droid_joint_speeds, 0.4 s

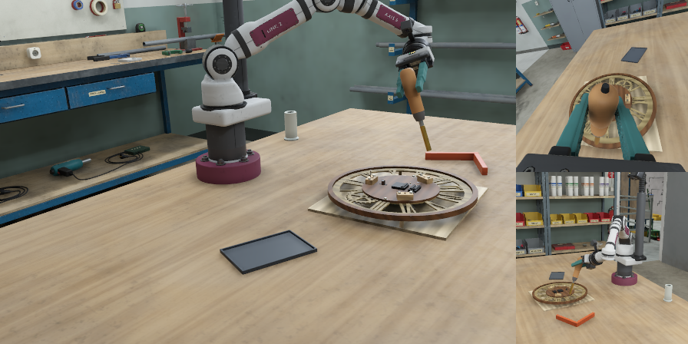R joints -52 57 61 -98 129 -74, 399 212 216, 32 -85 -42, -93 -18 -33, 34. Camera 939 -892 428, -65 69 -31, 74 67 -6

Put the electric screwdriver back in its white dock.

[-0.19, -0.25, -0.07, 0.58, -0.09, 0.41, 1.00]
